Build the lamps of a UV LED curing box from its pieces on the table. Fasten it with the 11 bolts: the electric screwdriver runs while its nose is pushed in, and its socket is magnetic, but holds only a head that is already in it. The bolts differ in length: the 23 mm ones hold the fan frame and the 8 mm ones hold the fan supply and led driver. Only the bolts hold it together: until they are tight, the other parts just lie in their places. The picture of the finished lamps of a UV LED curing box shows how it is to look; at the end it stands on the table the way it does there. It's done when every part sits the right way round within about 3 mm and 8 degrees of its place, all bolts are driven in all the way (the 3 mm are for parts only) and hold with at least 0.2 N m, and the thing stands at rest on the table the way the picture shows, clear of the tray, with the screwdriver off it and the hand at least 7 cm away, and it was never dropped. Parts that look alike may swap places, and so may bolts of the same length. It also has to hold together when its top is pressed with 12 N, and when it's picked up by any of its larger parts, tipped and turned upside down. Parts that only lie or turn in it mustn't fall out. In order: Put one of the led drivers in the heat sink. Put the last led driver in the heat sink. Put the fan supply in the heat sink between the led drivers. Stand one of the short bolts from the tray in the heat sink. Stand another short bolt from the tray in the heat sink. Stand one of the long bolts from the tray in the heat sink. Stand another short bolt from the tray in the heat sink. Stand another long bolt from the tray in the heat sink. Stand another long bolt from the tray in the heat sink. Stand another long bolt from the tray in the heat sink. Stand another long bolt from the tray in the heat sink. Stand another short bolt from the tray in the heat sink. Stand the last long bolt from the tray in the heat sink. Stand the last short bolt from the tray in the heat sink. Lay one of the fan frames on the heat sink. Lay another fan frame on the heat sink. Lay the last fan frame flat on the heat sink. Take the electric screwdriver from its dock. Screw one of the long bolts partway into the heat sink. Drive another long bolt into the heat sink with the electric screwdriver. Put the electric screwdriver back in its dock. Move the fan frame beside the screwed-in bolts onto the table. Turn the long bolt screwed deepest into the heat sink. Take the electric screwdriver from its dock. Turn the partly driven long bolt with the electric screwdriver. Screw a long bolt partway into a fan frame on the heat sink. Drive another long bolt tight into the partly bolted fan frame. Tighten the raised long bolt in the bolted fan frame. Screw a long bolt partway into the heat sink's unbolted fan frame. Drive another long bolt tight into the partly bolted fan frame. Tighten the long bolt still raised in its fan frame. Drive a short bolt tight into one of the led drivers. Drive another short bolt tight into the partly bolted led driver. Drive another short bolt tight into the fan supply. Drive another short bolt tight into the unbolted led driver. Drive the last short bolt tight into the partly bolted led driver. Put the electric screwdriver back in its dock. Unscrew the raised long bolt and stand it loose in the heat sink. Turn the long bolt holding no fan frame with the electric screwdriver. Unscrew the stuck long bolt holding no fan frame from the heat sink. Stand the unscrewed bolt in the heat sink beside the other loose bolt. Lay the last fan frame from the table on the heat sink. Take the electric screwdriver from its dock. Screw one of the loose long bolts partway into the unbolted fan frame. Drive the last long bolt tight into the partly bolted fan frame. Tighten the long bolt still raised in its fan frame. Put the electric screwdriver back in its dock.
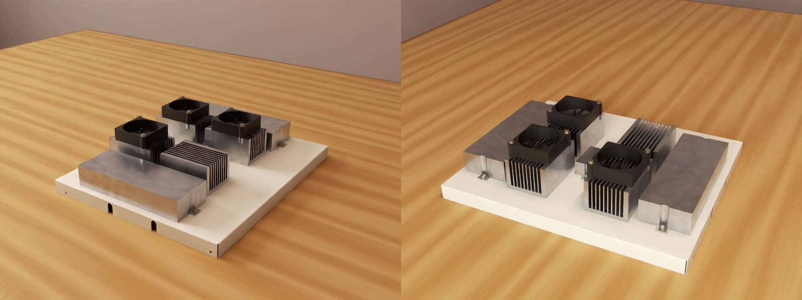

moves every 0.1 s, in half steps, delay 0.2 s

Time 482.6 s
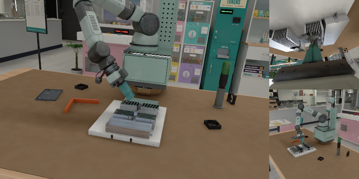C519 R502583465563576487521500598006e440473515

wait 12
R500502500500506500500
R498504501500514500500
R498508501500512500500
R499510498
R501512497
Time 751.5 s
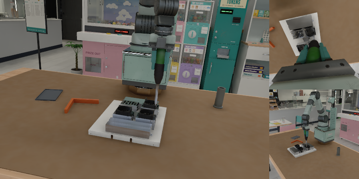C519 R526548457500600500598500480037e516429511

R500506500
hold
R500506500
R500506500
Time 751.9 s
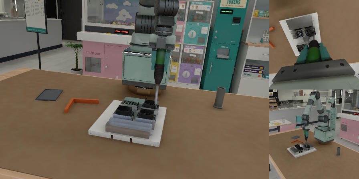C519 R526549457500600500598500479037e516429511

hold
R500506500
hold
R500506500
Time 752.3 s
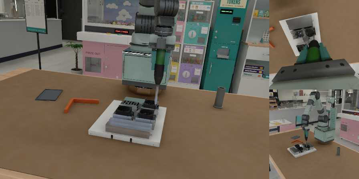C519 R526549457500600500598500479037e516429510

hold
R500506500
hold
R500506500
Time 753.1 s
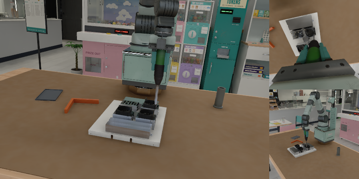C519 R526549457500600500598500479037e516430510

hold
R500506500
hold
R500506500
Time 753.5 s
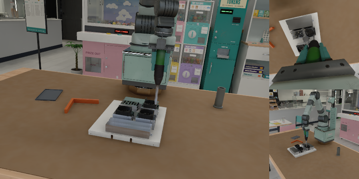C519 R526549457500600500598500479037e516430510

hold
R500508500
hold
R500506500
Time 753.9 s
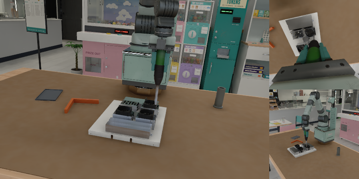C519 R526550457500600500598500479037e516430510

hold
hold
hold
hold
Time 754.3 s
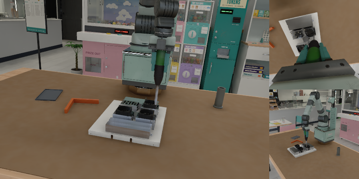C519 R526550457500600500598500479037e516430510

R500506500
hold
hold
R500506500
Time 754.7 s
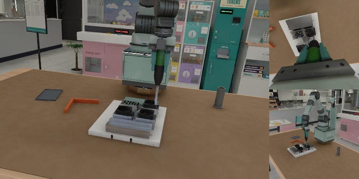C519 R526550457500600500598500479037e516430510

hold
R500506500
hold
R500506500
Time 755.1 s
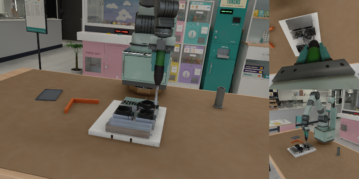C519 R526550457500600500598500479037e516430510

hold
R500508500
hold
R500506500
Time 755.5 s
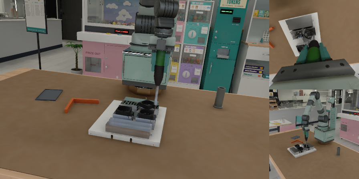C519 R526550457500600500598500479037e516430510

hold
hold
hold
hold
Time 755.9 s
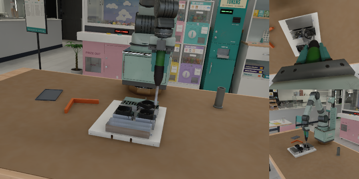C519 R526550457500600500598500479037e516430509

R500506500
hold
R500508500
hold
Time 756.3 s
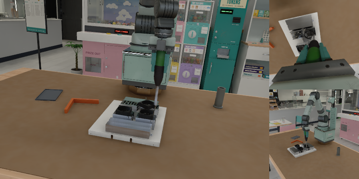C519 R526550457500600500598500479037e516430509

R500506500
hold
hold
hold
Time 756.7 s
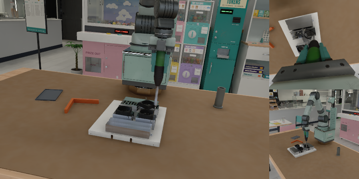C519 R526550457500600500598500479037e516430509

hold
hold
hold
R500506500
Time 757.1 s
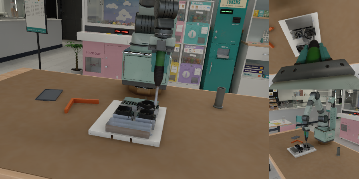C519 R526550457500600500598500479037e516430509

hold
hold
R500506500
hold
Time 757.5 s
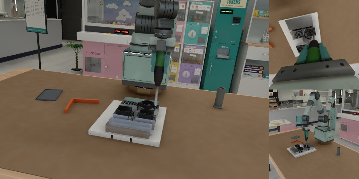C519 R526551457500600500598500479037e516430509

hold
hold
Re518502498
R500506500
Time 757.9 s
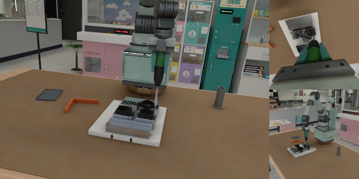C519 R526551457500600500598500480037e516430509

R500508500
R500504500
hold
R500506500
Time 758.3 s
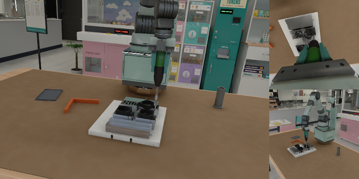C519 R526551457500600500598500481037e518430509

R498508501
hold
hold
hold
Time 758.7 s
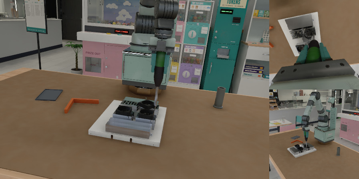C519 R526551457500600499598500480037e518430509

hold
hold
hold
hold
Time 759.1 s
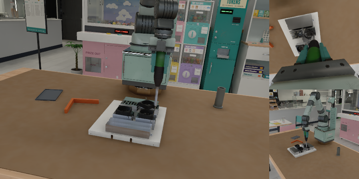C519 R526551457500600500598500481037e518430509

hold
hold
hold
hold
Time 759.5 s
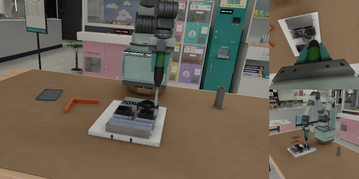C519 R526551457500600499598500481037e518430509

hold
hold
hold
hold
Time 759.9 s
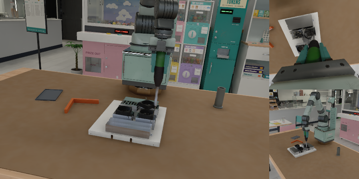C519 R526551457500600500598500480037e518430509

R500504500
R498500501
R498496501
R498496501
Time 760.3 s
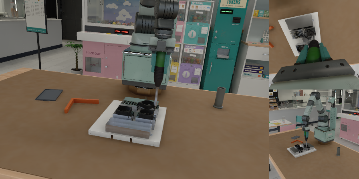C519 R526551457500600500598500481038e518430509

R498496501
hold
hold
hold
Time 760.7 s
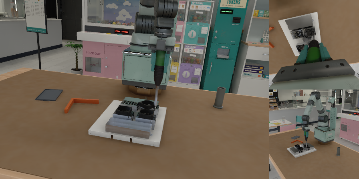C519 R526550457500600499598500479037e518430510

hold
hold
R501496502
R501494502
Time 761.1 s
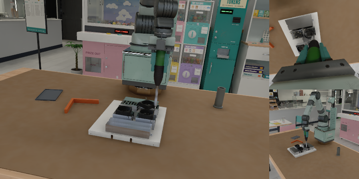C519 R526550457500600499598499479037e518430510

R501492502
R500490500
R500488500
R502490499
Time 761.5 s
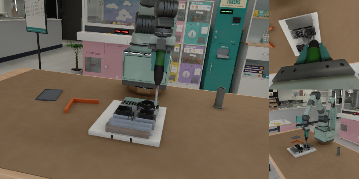C519 R526549457500600500598500479037e518429511

R502492499
hold
hold
hold
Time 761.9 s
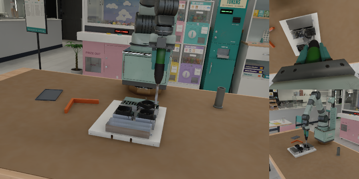C519 R526548457500600500598500479037e518429511

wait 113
R500494500
R498480501
R504464502500498500500
R530456501500490500500
R560456503500482500500
R586462509500474500500
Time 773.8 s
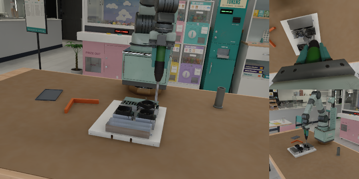C519 R527543457500600500598500480037e518427515

R597470514500470500500
R604476521500468500500
R603478524500468500500
R602480529500468500500
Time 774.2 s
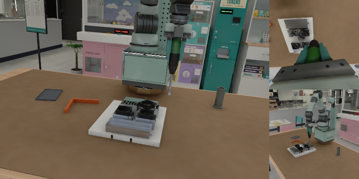C519 R544537459500600500600500499037e523426518

R596484534500468500500
R594484542499468498500
R596484548501468497500
R592486553502470499500
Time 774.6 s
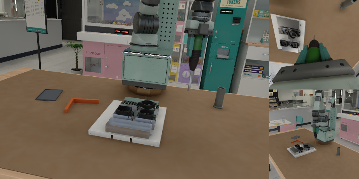C519 R565533466500600500598500522037e529426520

R592488561500468500500
R584492563500468500500
R583492565500470500500
R579494570500470500500
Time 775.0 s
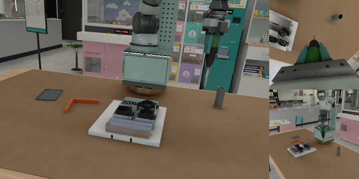C519 R584531478500600500590500543037e535426523

R576496576500470500500
R570500578502470499500
R567502577502470499500
R557506573500474500500
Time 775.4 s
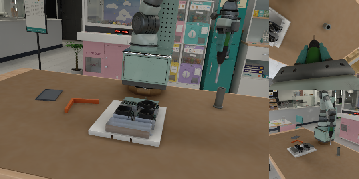C519 R600530492500600500579501562037e541427525

R547510565500478500500
R532518546500484500500
R519522528502490499500
R509516513
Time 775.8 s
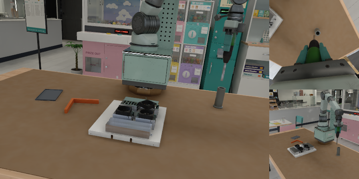C519 R611532506500600500566500575037e547429526

R502508503
R500504500
R497504499
R500504500
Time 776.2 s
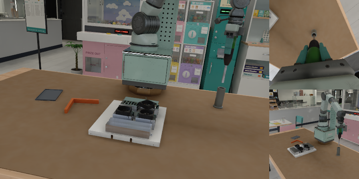C519 R613536509500600501564500577037e548430525

R500504500
R500502500
hold
hold
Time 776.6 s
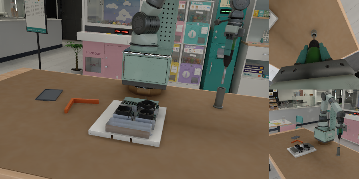C519 R613537509500600501564500577037e549430524

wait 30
R502496499
hold
hold
hold
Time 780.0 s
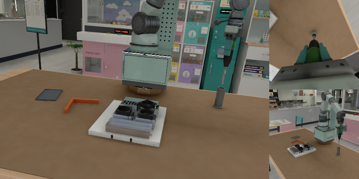C519 R613537509500600501564500577037e549430524

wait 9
R500500500
R501514502
R501530502498500501500
R503546501
R502554499
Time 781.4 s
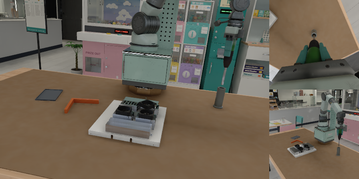C519 R613540509500600500564500577037e551432524

R500556500
R501556502
R501556502
R500556500
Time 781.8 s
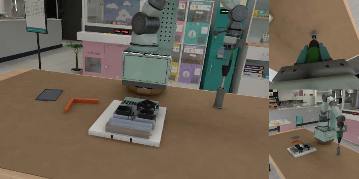C519 R614552509499600500564500577037e557436520

R500546500
R500534500
R499518498
hold
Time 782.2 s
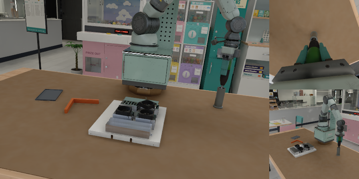C519 R614563509499600500564501577037e562441518

hold
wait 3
R500502500
R500504500
R498506501
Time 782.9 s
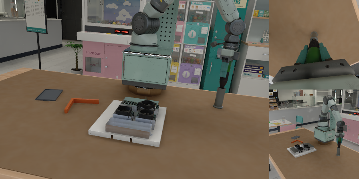C519 R614564509500600500564500577037e563442517

R500506500
R500506500
R500506500
R500506500
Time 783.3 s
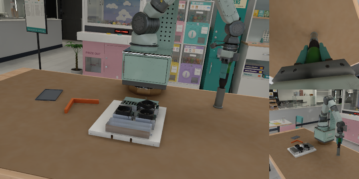C519 R614566509499600500564500577037e564443517

R500504500
R500504500
R500506500
R500496500
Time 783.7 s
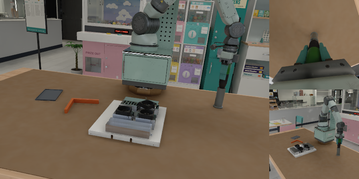C519 R613567509499600499564501577037e565443517

hold
hold
hold
hold
